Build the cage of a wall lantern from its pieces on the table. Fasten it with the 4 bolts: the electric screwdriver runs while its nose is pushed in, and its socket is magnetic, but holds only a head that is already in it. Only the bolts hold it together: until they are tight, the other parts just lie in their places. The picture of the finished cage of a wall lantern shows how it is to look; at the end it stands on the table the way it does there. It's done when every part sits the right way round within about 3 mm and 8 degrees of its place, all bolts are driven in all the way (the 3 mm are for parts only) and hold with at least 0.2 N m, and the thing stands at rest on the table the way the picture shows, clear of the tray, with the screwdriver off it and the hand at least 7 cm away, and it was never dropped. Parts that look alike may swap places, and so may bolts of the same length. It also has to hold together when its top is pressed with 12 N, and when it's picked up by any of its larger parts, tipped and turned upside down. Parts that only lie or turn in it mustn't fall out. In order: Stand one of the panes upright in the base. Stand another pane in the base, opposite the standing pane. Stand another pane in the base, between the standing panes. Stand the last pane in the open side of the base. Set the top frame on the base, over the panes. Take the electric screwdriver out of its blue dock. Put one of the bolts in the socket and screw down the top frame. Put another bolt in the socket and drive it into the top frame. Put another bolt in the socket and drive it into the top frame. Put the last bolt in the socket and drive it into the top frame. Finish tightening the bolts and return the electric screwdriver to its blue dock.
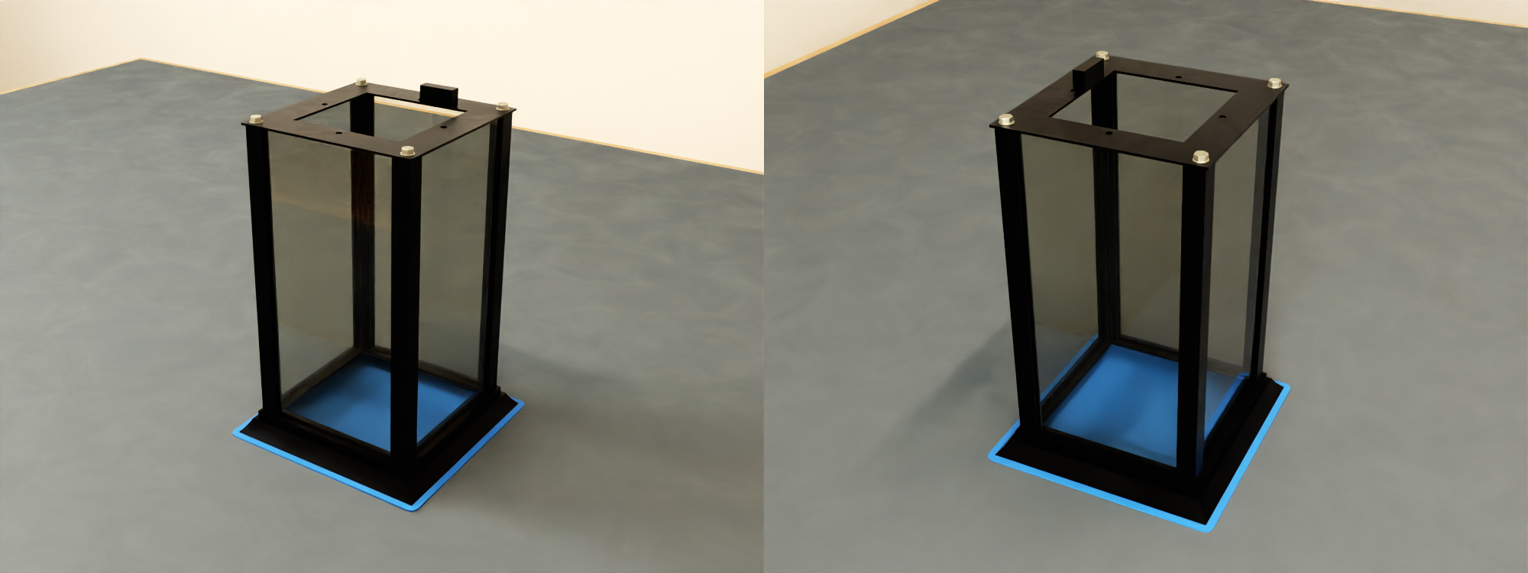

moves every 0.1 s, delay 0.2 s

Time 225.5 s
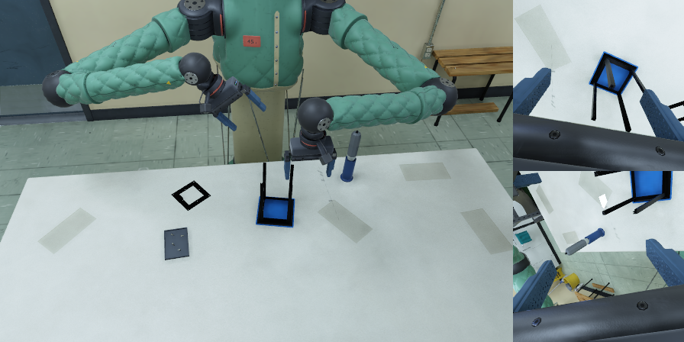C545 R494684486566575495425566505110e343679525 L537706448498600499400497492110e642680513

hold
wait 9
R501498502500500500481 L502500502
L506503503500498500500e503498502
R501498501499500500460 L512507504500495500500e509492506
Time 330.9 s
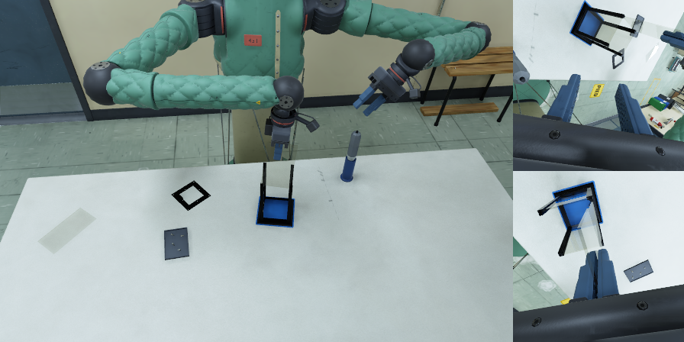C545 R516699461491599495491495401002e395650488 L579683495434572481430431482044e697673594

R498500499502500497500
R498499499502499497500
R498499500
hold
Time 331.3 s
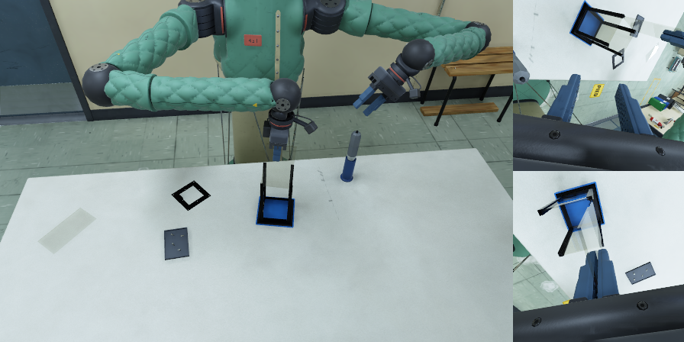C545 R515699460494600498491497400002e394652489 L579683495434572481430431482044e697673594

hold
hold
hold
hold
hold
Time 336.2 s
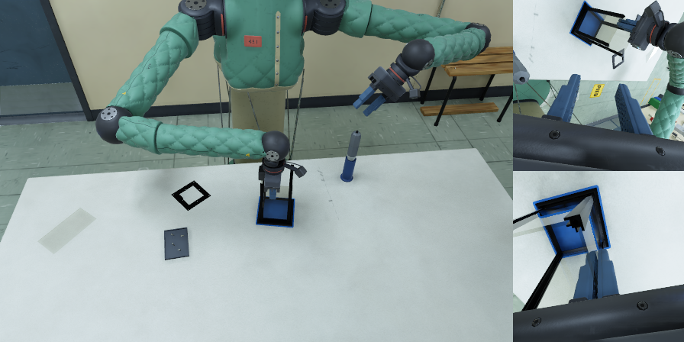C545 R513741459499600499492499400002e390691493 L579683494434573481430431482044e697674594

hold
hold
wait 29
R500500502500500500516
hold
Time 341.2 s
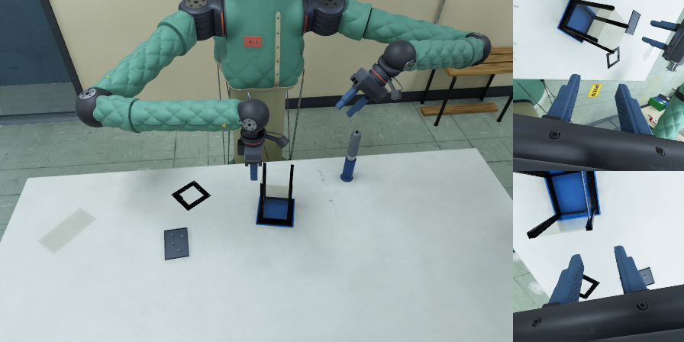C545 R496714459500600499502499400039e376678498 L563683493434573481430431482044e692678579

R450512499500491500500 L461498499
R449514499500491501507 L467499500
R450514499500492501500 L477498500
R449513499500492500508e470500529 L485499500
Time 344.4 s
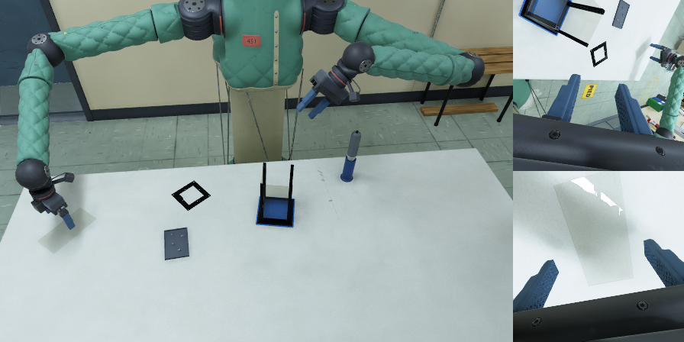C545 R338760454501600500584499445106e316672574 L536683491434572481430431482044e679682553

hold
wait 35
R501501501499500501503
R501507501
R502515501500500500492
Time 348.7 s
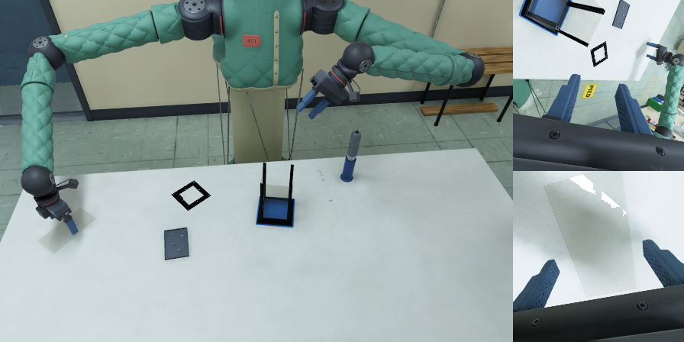C545 R338769453500600500584500445100e316674572 L536683491434572481430431482044e679682553

R501507501
R500502501
R500500501
R500500501
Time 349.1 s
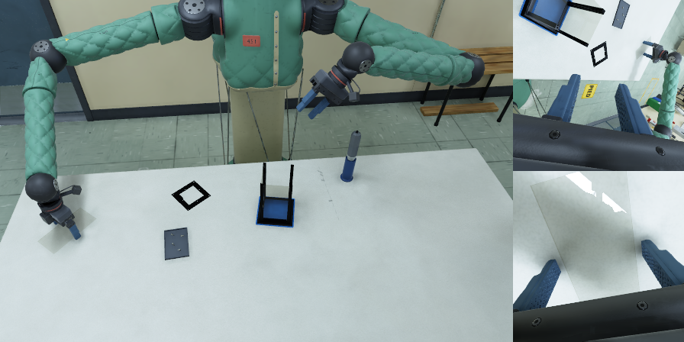C545 R339775453500600500584499445100e317676570 L536683491434572481430431482044e679682553

R500500501500500501472
hold
hold
R500500501500500500500
hold
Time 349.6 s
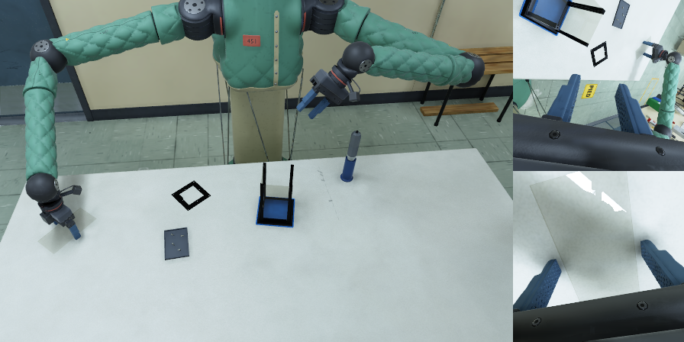C545 R339775453500600499584499445089e317677570 L536683491434572481430431482044e679682553

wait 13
R500498502
R500494501
R500486501
R501475501
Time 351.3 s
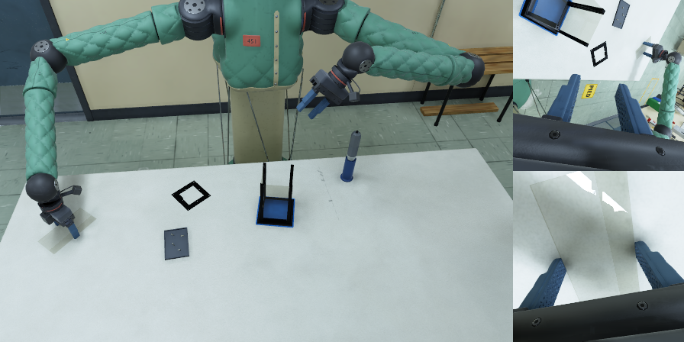C545 R339775453500600499584499445085e317677570 L536683491434572481430431482044e679682553

R502463501
R505456501
R511457503
R521463505
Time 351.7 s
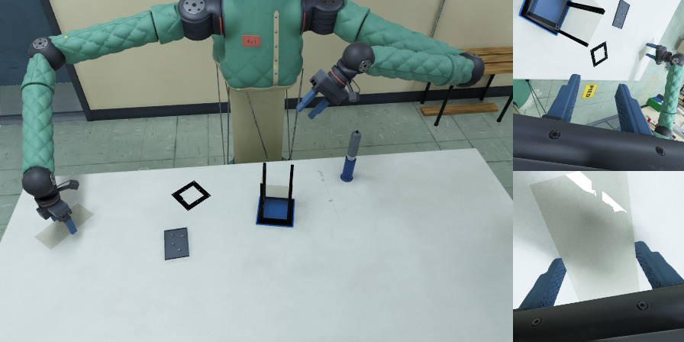C545 R339766453500600499584499445085e316674572 L536683491434572481430431482044e679682553

R532469506501501499500
R541476507501502497500
R548480508501503496500
R552482510502505495500
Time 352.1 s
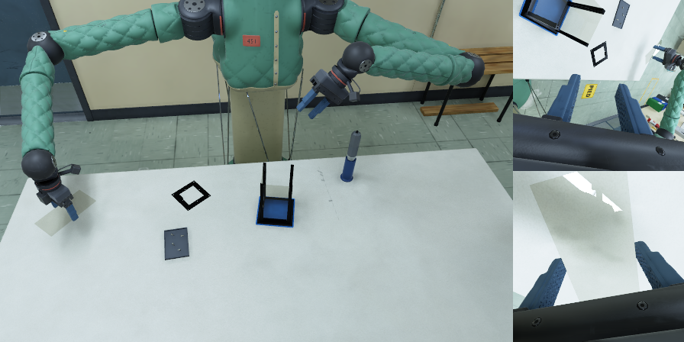C545 R347750454500600499583499445085e315671575 L536683491434572481430431482044e679682553

R553483511503506493500
R552484511503506492500
R551484511503506492500
R551483511503506493500e505501485
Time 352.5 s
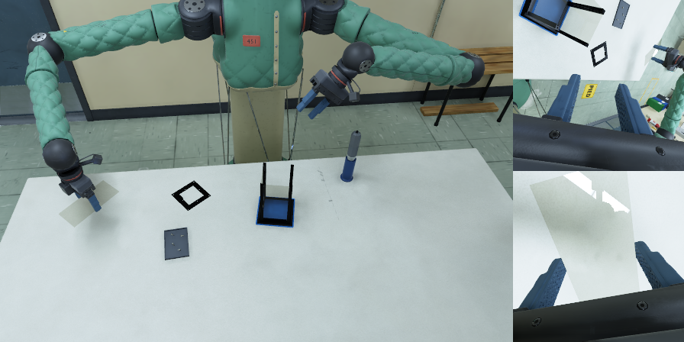C545 R368743458508600502579495439085e316672573 L536683491434572481430431482044e679682553

R551483511503507493500
R553482510503507492500
R552484510504506492500
R551484510504506492500
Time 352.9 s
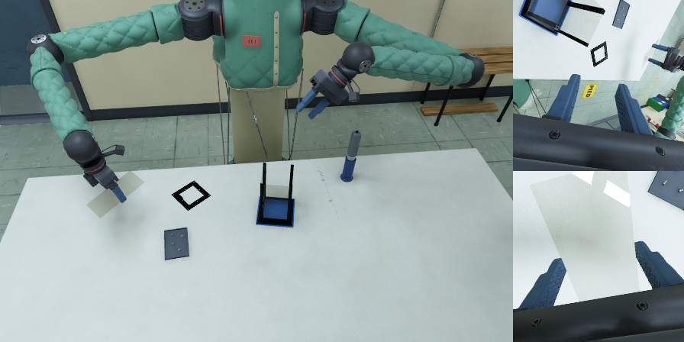C545 R390736462518598504572489431085e317672569 L536683491434572481430431482044e679682553

R551484510504506492500
R552484510504506493500e510504477
R552483510505506493500
R553482511505506493500
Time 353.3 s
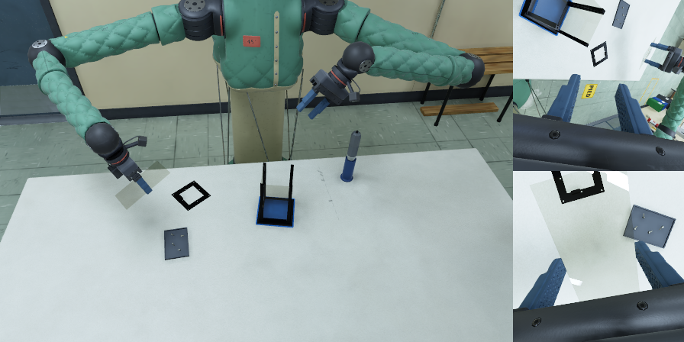C545 R412730466530595507564486424085e319674563 L536683491434572481430431482044e679682553

R551483511504506493500
R551483511504506493500
R552482510505506492500e515505473
R552482510505506492500
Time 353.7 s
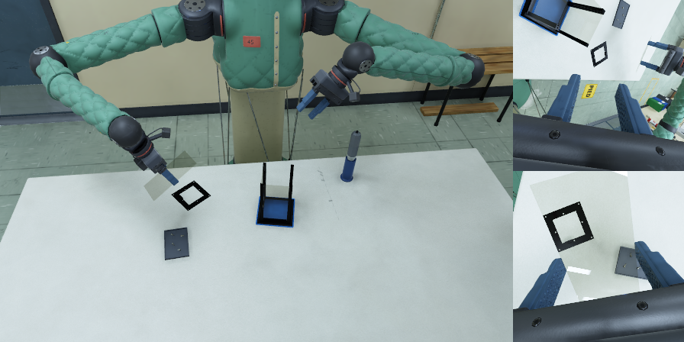C545 R434723469540591510555485418085e323675555 L536683491434572481430431482044e679682553

R552482510505506493500
R551482511505505493500
R552482511506505493500e521506471
R552482511506505493500
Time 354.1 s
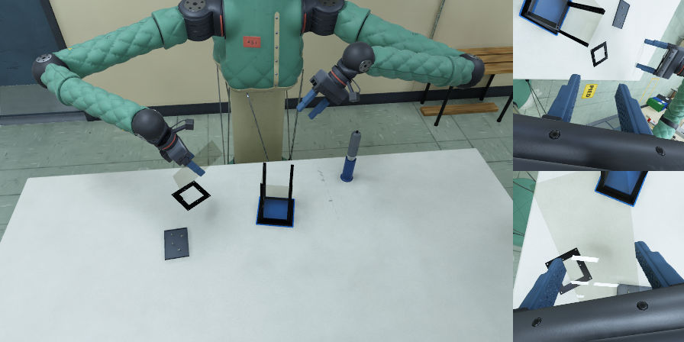C545 R456716473550585513546486412085e329677545 L536683491434572481430431482044e679682552

R552482511506505493500
R552484511506505493500e525509469
R551482509506505493500
R551482510506505493500
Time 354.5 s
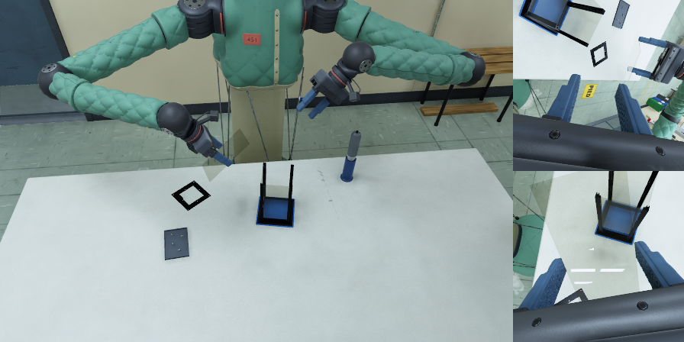C545 R479709477560579516538490408085e337679533 L536683491434572481430431482044e679681553

R548484510505505494500e527506471
R544487510505504495500
R538490509504503496500
R530494508502502497500
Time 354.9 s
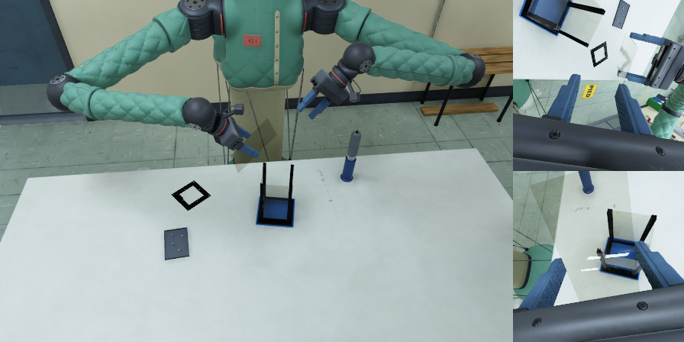C545 R500703480568571518530495405085e347681521 L537683491434572481430431482044e679682553

R522500507501501498500
R517502506e515504489
R514503505
R512502505
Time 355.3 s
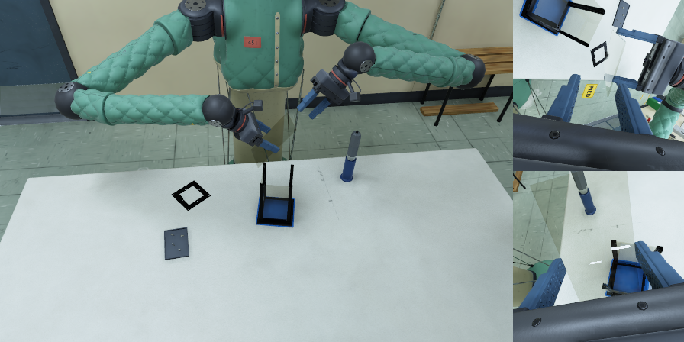C545 R514701483571568518527498404085e356683514 L537683491434572481430431482044e679682552

R508502504
R504500502
hold
hold
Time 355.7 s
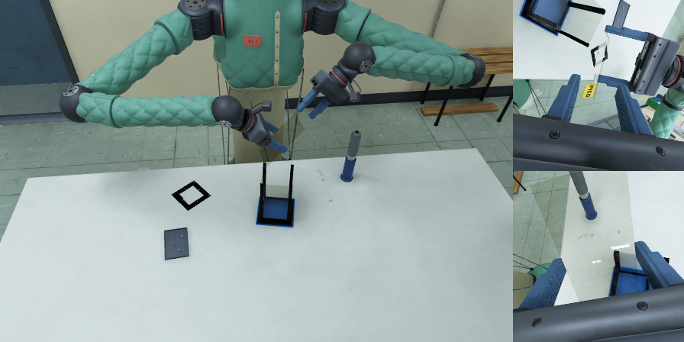C545 R519702485571568519527498404085e360684511 L537683491434572481430431482044e679681553

hold
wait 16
L499499501500500500497
L496502501
L493507500500500500490
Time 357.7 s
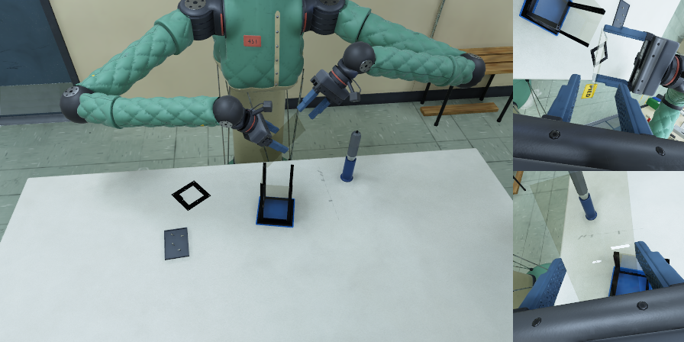C545 R520703485571568519527498404085e360684510 L537683491434572481430431482044e679681553

L488513499
L485518497500500500489
L482521496
L481521496499500500490
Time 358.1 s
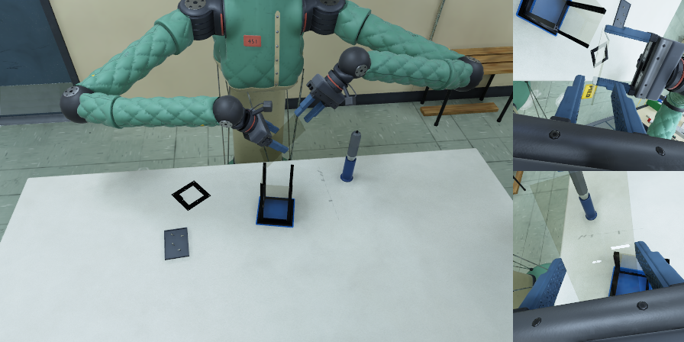C545 R520703485571568519527498404085e360684510 L533687490434572481430431482024e677683551

L484517497
R500498502 L488512498500500500497
L493506500
L496502501
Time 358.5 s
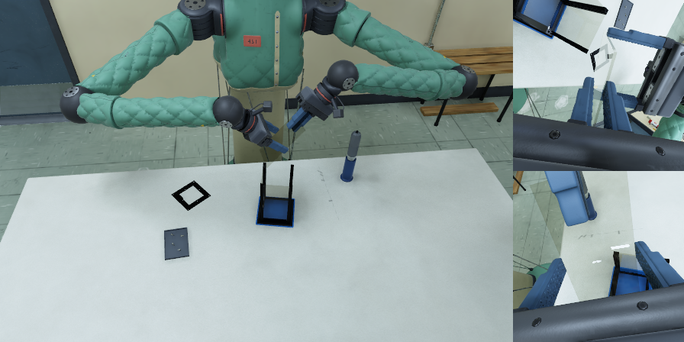C545 R520703485571568519527498404085e360684510 L526696488433572481430431482010e673689546

L498500501
hold
hold
L500498501500500500490
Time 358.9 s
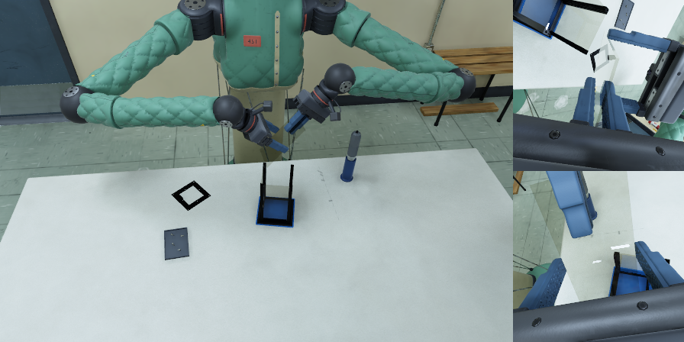C545 R520702485571568519527498404085e360684510 L525697488433572481430431482010e671690544

hold
hold
hold
hold
hold
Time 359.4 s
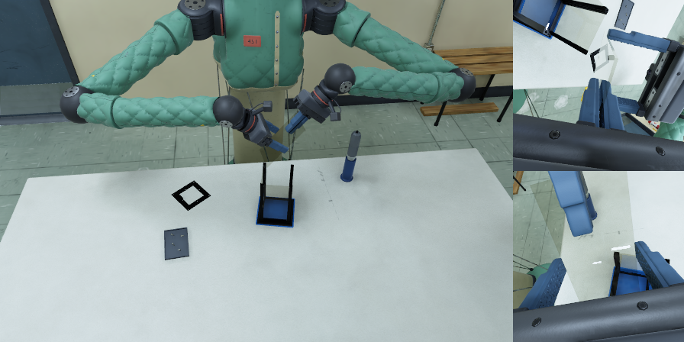C545 R520703485571567519527498404085e360684510 L525697488433572481430431482002e671690544

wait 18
R500499501500500500517
hold
hold
hold
R498497501
R495494500
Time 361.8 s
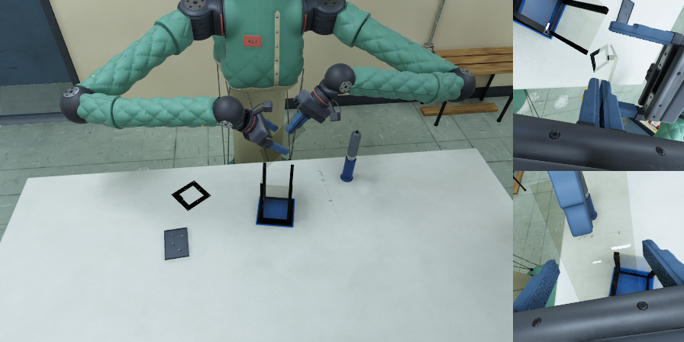C545 R520703485571567519527498404102e360684510 L525697488434572481430431482002e671690544

R489489498
R481482496500500500505
R474475494500500500503e485489510
R468469493 Le499500499
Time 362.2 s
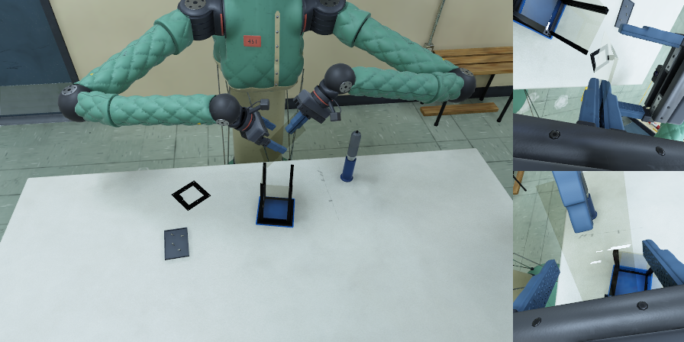C545 R516700484571567519527498404102e359683511 L525697488433572481430431482002e671690544

R464469492499499501500 L499498501500499500500
R464478494498499502500 L499497501501498500500
R465493496497498504500 L499499501503497499500
R466510499495496507500 L499497500506494498500
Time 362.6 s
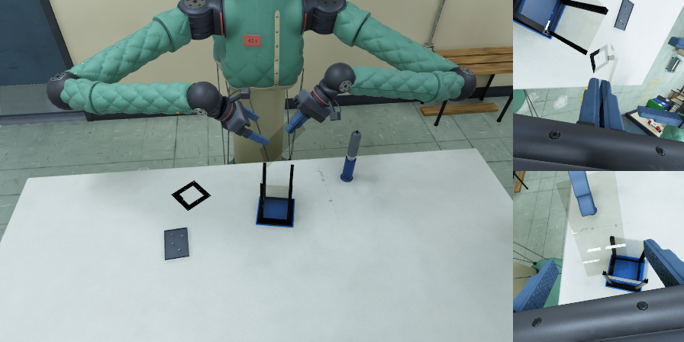C545 R502688481571568518528497404105e350676518 L525697488434572481430431481002e671689544

R466524501493495510503 L498496499508491497500
R466534504492495511500 L498495499510488496500
R466538505492494511497e488502515 L498494499511487496500
R466540506493494512500 L497494499512486496500
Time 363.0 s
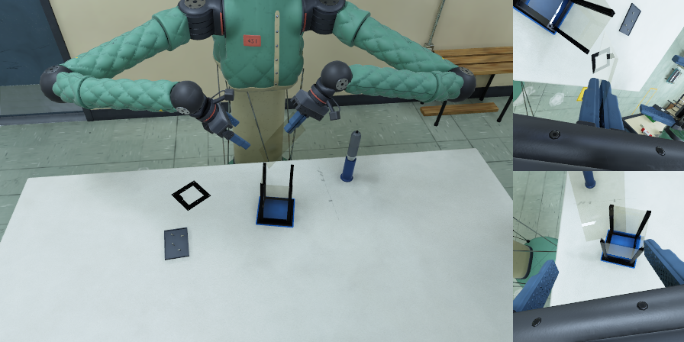C545 R488694480562577516533493406106e343675526 L524697487438576481431436467002e669688541

R467539506493494512496 L498495498511486496500
R468538505493494512500 L498496498510486496500
R468538505493493513500 L498495498510486496500
R466539505493493513500e492502511 L498495498510486496500
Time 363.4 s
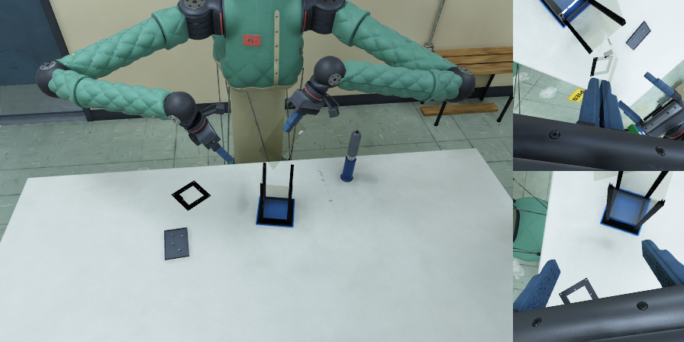C545 R473712483547587512543489410101e336676534 L523695487447583483436448443002e665684535

R467538505494493512500 L498496499509486495500e488490485
R466537505494493512500 L498496499509485495500
R466537505494493513503 L497496498509485495500
R468536505495493513500 L498498498508485495500
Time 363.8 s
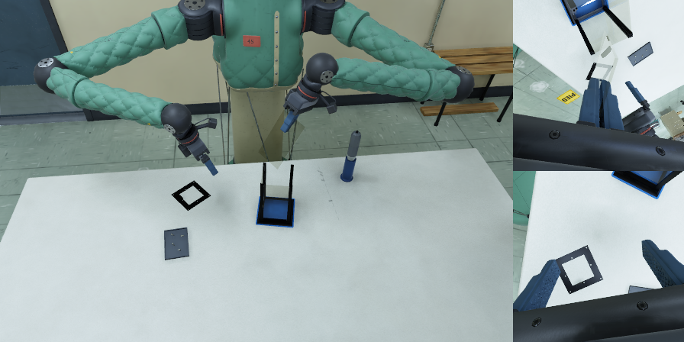C545 R458729484529595508554490417101e331677541 L522694486456589485448462424002e660680529

R470535505495493512496 L498497498507485495500
R472532505496494511500 L498497498507484495500
R475526505497495510500 L499498498507484495500
R481521504497495508500 L498498498507484495500
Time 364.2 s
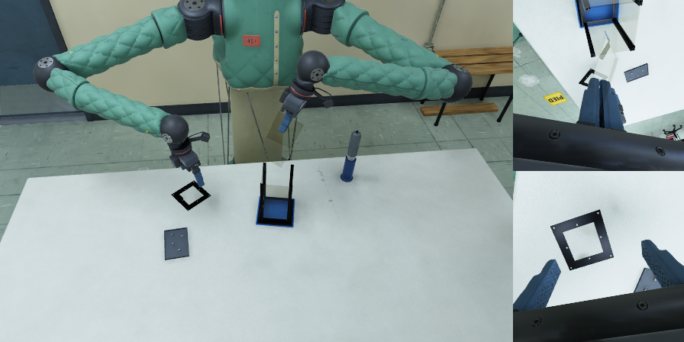C545 R444746486512599503564494424100e328679546 L520693485466593488465475410002e655675523

R487515502498497505500 L498498498506485495500
R492509502499498504500 L498498498506484494500
R495504502 L498498498506484494500
L498499498505484494500
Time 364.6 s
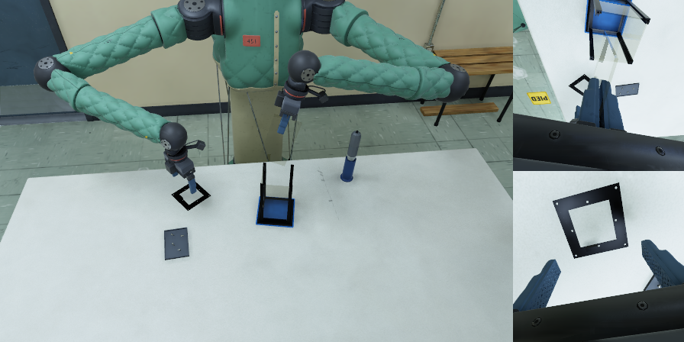C545 R436755487501600500569499428100e327681549 L519693483476597491486487402002e649671518

R500499501 L498499498504484495500e486491490
L498498498504485495500
L499498499503488496500
L500500499502492497500
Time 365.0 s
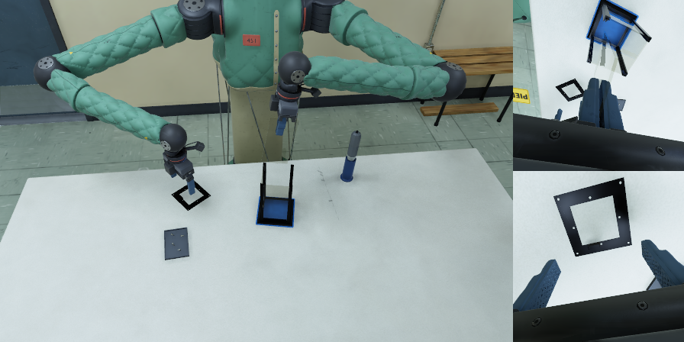C545 R435756488500600500569500428100e327680550 L518693482486599494510495401002e644667514

L501499500501496498500
hold
L500498502500499500500
hold
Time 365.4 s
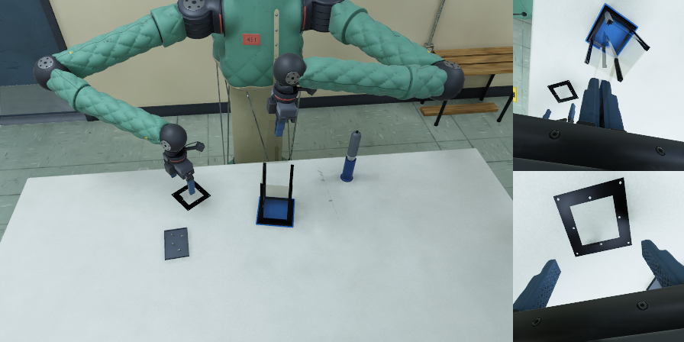C545 R436756488500600500569500428100e327680550 L517693482491600495520497402002e641665512

L501498501
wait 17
L501499501
L501500501
L502502502
L503504502
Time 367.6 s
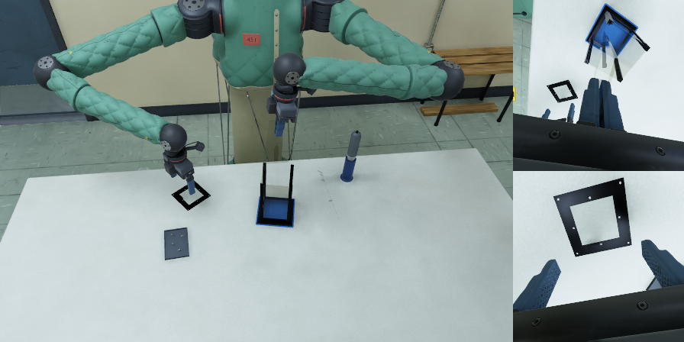C545 R436756488500600500569500428100e327680550 L517693482491600495521497402002e641665512

L503505502
L503506501
L503505501
L504503501
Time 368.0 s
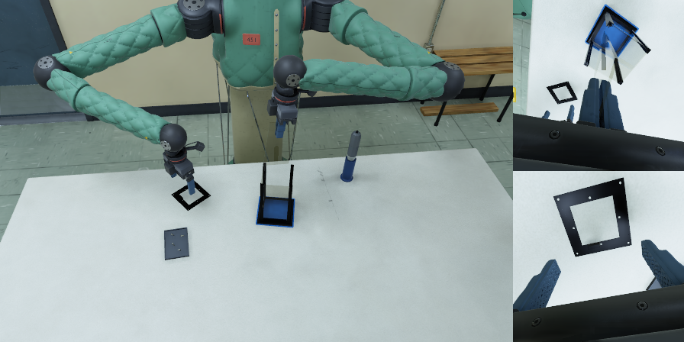C545 R436756488500600500569500428100e327680550 L518695482491600496520497402002e642666512

L504500501
L504499501500501500500
L503499501
L503498500
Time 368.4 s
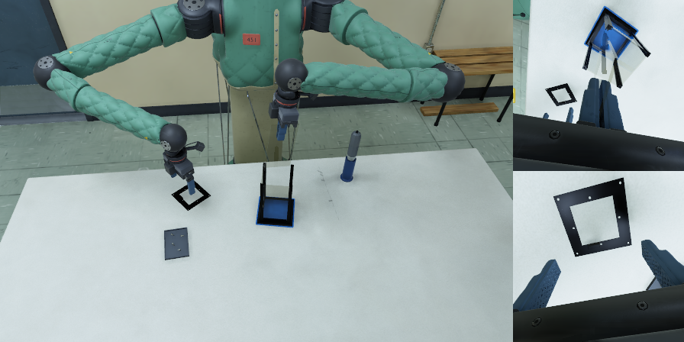C545 R436756488500600500569500428100e327680550 L519698482491600495521497402002e643667513

L503498500500501500500
L503498500500502499500
L502499501500505499500
L501498502501508500500
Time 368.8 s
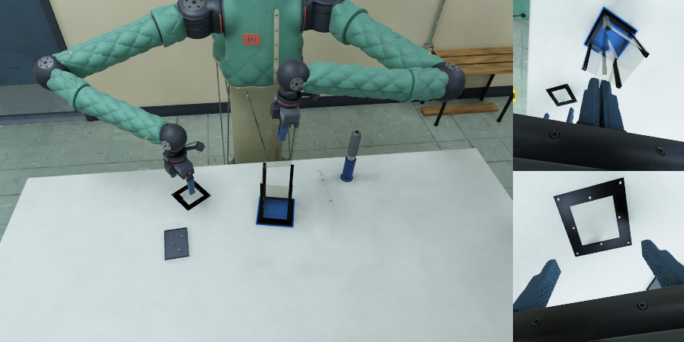C545 R435756488500600500569500428100e327680550 L520697481491599496519498402002e644667514

L501498502501511500500
L501499503502513500500
L501499503502514500500
L501499503501513500500
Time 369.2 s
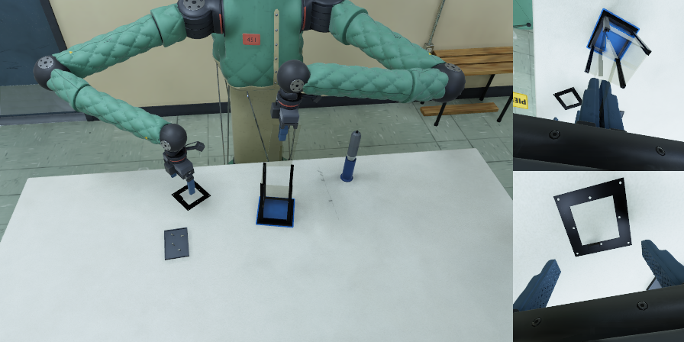C545 R436756488500600500569500428100e327680550 L520697481491600499508500400002e643668513

L501500503501510499500
L500500503500506498500
L499500502500503497500
L499500502500501496500
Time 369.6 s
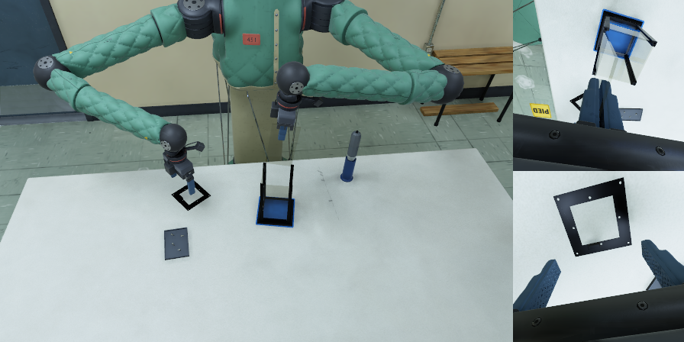C545 R436756488500600500569500428100e327680550 L520698482491600503490502401002e642669513

L499501502499500497500
L500501502499500497500
hold
L501501501500499498500
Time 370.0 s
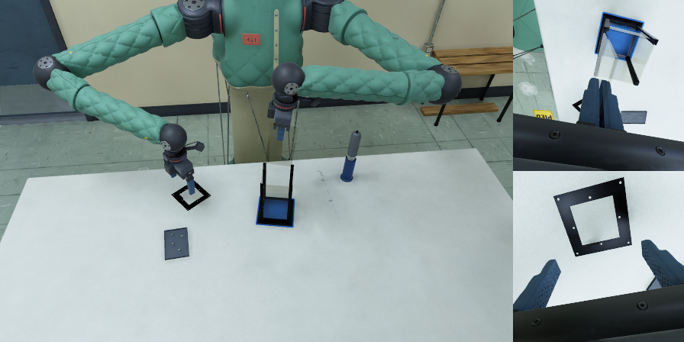C545 R435756488500600500569500428100e327680550 L519698482495600503487503401002e640668511

hold
L501502501499498498500
hold
L501503501499498499500
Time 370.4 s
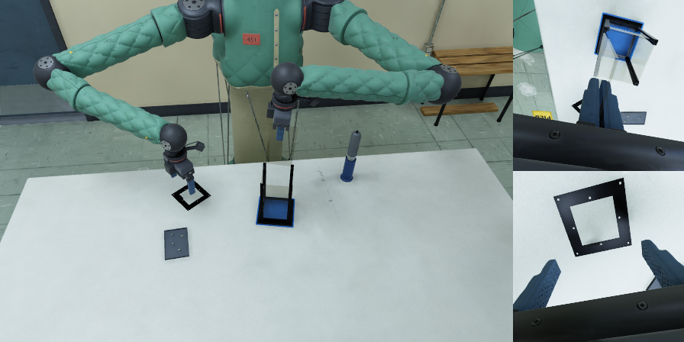C545 R436756488500600500569500428100e327680550 L518698482495600503488503401002e639668511

L501503502
L500503503498499498500
L500499503497500498500
L500499504497501498500
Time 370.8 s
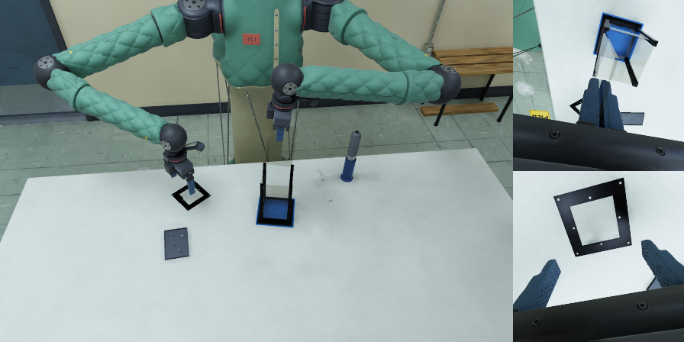C545 R436756488500600500569500428100e327680550 L518699482495600502490502401002e639668511

hold
L500498503
L500498502499500499500
hold
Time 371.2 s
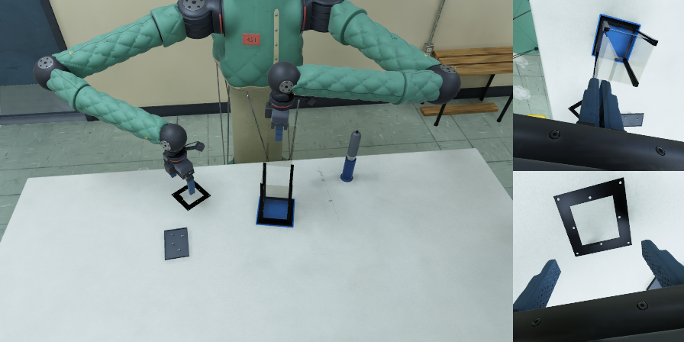C545 R435756488500600500569500428100e327680550 L518700483498600499489499401002e639667510

hold
hold
hold
hold
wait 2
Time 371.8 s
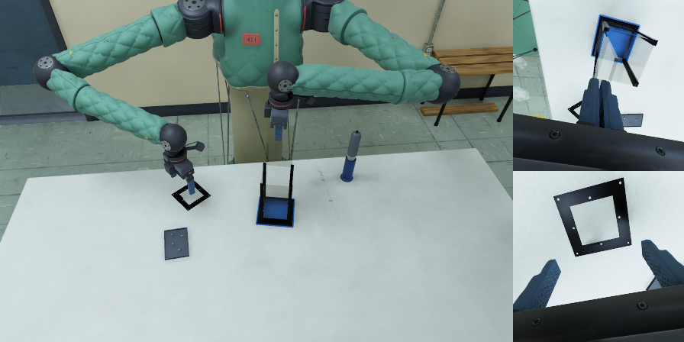C545 R436756488500600500569500428100e327680550 L517699484499600499489498401002e638667510

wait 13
L501500502
L500501502499500499500
L499502502499500498500
L498504502499500498500
L499507502
L500513502500500499500
